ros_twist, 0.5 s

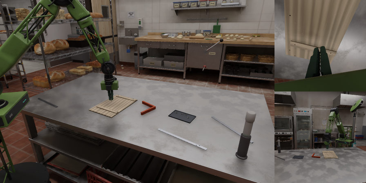R 764 64 70, 1 3 -100, 97 -24 0, 5. Base. Camera 747 -1105 601, 16 91 -38, 98 -18 -3

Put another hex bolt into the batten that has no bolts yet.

twist: {linear: {x: -0.155, y: 0.074, z: -0.010}, angular: {x: -0.32, y: 0.08, z: 0.00}}
gripper: {position: 0.000}
cmd_vel: {linear: {x: 0.000, y: 0.000}, angular: {z: 0.000}}
